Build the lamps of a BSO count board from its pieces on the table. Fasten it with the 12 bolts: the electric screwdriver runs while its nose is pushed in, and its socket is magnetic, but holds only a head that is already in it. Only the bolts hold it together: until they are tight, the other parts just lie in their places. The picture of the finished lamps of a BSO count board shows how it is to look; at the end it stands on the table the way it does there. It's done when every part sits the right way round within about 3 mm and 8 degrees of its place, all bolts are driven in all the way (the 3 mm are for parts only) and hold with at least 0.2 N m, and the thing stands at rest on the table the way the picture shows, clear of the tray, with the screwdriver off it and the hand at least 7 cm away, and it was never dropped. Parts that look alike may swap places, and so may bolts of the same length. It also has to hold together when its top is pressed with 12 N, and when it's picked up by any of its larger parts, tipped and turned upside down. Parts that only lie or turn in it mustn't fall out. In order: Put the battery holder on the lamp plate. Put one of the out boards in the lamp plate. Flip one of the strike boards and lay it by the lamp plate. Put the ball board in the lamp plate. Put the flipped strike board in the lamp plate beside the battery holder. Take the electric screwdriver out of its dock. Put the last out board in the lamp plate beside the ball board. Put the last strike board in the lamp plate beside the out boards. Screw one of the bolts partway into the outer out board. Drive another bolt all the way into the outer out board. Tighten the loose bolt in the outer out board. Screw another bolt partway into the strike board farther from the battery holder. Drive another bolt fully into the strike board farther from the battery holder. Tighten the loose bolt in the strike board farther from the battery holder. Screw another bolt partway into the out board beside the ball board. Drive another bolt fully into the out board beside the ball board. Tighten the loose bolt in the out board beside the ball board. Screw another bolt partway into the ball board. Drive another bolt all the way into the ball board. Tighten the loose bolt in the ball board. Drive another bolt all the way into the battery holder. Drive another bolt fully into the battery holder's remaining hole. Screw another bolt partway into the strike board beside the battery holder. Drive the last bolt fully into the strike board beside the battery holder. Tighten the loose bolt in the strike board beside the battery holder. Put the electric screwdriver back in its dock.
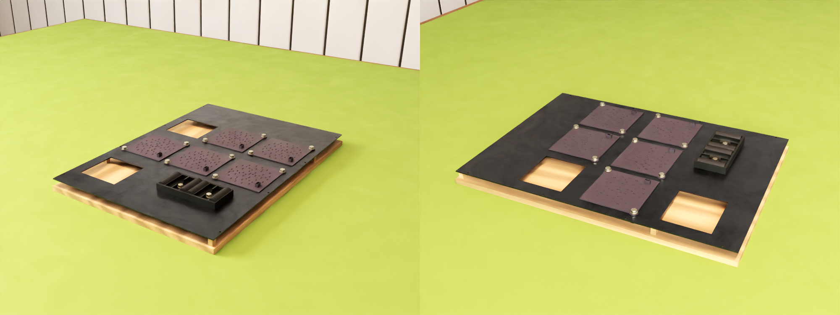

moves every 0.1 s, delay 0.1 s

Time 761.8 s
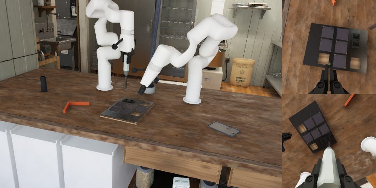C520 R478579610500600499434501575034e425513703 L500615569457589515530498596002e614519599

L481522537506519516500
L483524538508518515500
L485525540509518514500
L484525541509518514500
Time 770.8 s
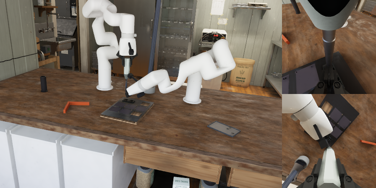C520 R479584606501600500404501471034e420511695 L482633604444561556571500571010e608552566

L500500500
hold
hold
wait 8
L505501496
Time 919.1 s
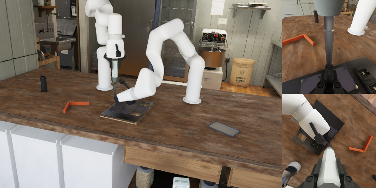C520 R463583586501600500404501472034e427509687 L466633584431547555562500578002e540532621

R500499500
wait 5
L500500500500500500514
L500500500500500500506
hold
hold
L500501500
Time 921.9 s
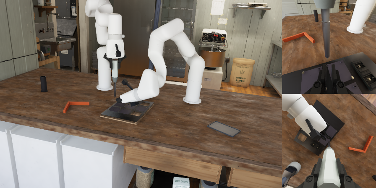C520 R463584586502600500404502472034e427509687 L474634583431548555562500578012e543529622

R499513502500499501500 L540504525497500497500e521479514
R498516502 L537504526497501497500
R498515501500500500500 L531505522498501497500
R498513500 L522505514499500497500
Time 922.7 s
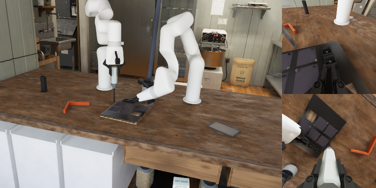C520 R462594587501600500404501471034e428508686 L496639597434554552562500578012e552521626

L500501500499500500500
hold
hold
hold
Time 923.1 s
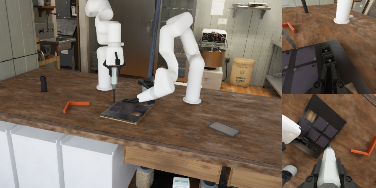C520 R462595587501600500404501471034e428508686 L496639597434555552562500578012e553521627

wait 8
R501501500 L500501500
R501502500 L500502500
R501502501 L500502500
R500500500
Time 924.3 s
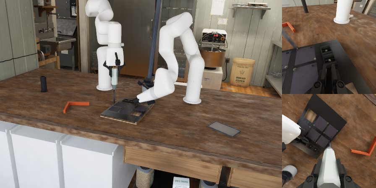C520 R462596587501600500404501471034e428508686 L496640597434555552562500578012e552521627

R500500499 L500502499
hold
L500502500
R501499500
hold
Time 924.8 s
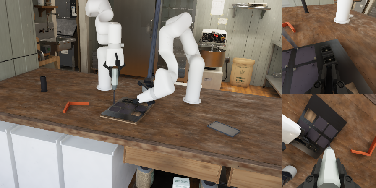C520 R462596587501600500404501471034e428508685 L496640597434554552562500578012e551521626

R500500501
L500503500
R499499499
hold
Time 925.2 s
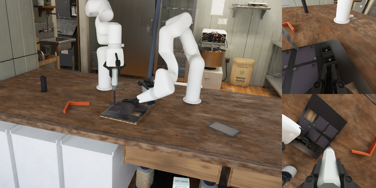C520 R462596587501600500404501471034e428508685 L496640597434554552562500578012e551521626

R500499499
hold
R500500501
hold
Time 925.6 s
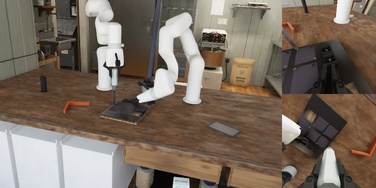C520 R462596587501600500404501471034e428508685 L496640597434554552562500578012e551521626

hold
hold
hold
hold
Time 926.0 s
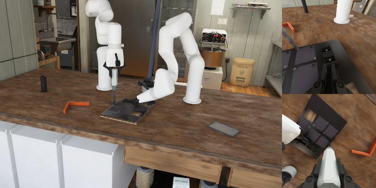C520 R462597587501600500404501471034e428508685 L496640597434554552562500578012e551521626

hold
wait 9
R500499499
R501500499
hold
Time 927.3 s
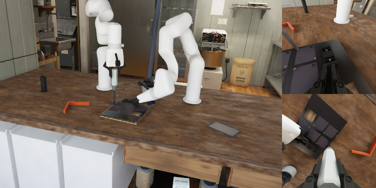C520 R462597587501600500404501471034e428508685 L496640597434554552562500578012e551521626

R500500500 L501504500
hold
R500500500
hold
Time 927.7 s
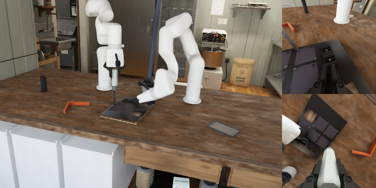C520 R463597587501600500404501471034e428508685 L496640597434554552562500578012e551521626

R500500501
hold
R499499500
R500499499
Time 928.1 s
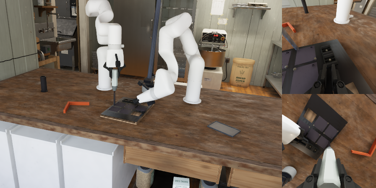C520 R463597587501600500404501471034e428508685 L496640597434554552562500578012e551521626

R500500499
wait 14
R500501500
hold
R500503500 L501503500
R500504500
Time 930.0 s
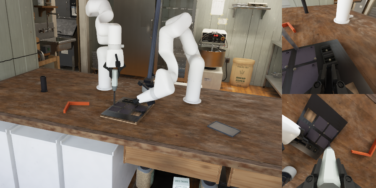C520 R463597587501600500404501471034e429508684 L496640597434554552562500578012e551521626

R500505500
hold
R500504501
hold
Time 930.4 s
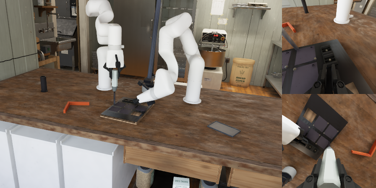C520 R463598587501600500404501471034e429508684 L496640597434554552562500578012e551521626

hold
hold
hold
hold
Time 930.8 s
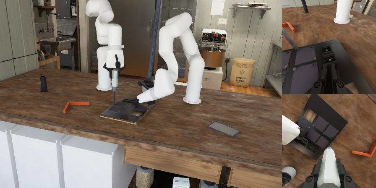C520 R463598587501600500404501471034e429508684 L496640597434554552562500578012e551521626

hold
hold
hold
hold
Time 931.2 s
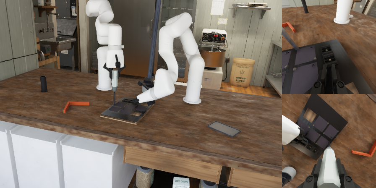C520 R463598587501600500404501471034e429508684 L496640597434554552562500578012e551521626

hold
hold
hold
hold
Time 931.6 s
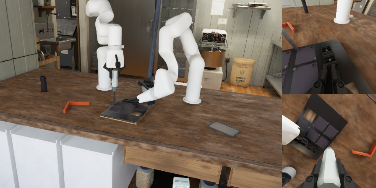C520 R463598587501600500404501471034e429508684 L496640597434554552562500578012e551521626

hold
hold
hold
hold
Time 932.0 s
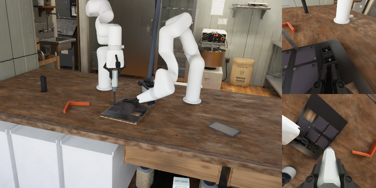C520 R463598587501600500404501471034e429508684 L496640597434554552562500578012e551521626

hold
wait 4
R500503500
R500504500
hold
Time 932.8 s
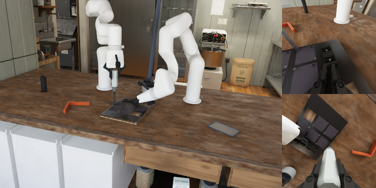C520 R463599587501600500404501471034e429508684 L496640597434554552562500578012e551521626

R500504500
hold
R500505501
hold
